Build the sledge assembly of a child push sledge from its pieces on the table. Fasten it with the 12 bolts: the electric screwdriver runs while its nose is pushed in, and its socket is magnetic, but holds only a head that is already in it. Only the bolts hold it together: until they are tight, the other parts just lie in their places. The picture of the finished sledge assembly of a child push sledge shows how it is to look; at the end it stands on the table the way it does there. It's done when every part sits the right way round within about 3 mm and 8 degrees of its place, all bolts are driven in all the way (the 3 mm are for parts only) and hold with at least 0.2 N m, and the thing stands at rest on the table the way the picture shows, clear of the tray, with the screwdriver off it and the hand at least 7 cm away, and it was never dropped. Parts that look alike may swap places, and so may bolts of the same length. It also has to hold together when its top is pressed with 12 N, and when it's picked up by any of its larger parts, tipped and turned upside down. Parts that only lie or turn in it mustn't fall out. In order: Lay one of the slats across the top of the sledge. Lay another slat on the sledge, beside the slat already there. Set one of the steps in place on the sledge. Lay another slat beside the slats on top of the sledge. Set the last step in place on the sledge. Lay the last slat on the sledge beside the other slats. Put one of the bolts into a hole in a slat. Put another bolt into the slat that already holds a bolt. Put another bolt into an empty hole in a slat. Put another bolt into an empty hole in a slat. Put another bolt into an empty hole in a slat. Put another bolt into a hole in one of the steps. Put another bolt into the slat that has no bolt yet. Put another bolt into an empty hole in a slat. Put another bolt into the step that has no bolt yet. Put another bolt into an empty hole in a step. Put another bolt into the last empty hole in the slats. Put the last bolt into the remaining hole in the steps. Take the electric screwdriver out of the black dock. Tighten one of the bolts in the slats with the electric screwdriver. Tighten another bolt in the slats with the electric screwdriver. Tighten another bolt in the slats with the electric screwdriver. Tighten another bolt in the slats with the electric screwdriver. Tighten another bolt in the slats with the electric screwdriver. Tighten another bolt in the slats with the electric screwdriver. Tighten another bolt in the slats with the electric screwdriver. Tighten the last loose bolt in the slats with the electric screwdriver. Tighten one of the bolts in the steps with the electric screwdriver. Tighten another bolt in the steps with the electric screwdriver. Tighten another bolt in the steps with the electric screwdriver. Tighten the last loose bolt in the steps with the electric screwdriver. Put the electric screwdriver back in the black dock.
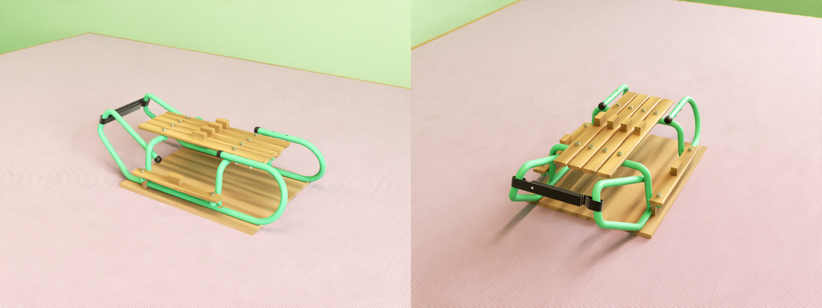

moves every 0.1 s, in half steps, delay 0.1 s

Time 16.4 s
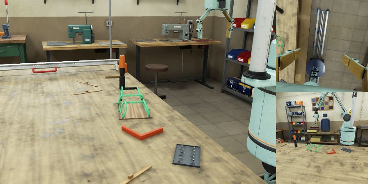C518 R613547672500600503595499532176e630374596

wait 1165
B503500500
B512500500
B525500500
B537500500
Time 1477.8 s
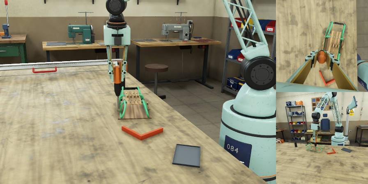C518 R476585588499599515599498515033e560421560

hold
hold
hold
R501506501
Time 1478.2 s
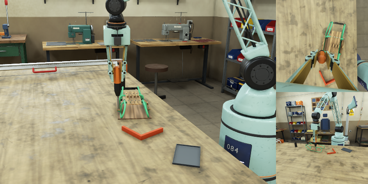C518 R476585588499599515599498515033e560421560

hold
hold
hold
hold
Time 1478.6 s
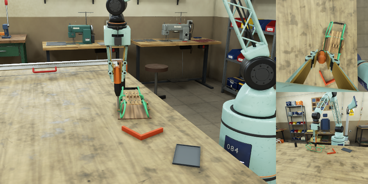C518 R476585588499599515599499515033e560421560

hold
hold
hold
R499506501
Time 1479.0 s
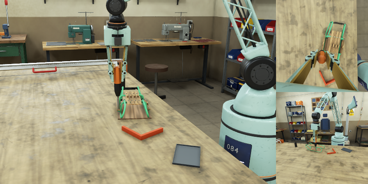C518 R476585588499599515599499515033e560421560

hold
hold
hold
hold
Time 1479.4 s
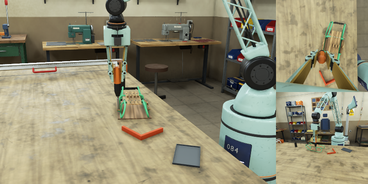C518 R476586588499599515599498515033e560421560

R501506501
hold
hold
hold
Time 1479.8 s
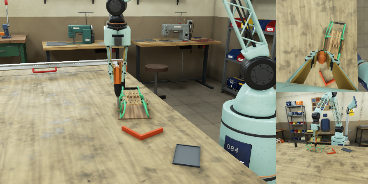C518 R476586588499599515599499515033e560421560

hold
hold
hold
hold
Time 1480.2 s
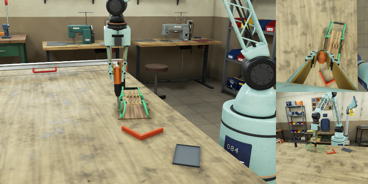C518 R476586588499599515599499516033e560421560

hold
hold
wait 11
R499500501
R499498501
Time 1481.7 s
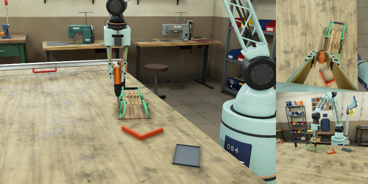C518 R476586588499599515599499515033e560421560

R500498500
hold
hold
R499500501
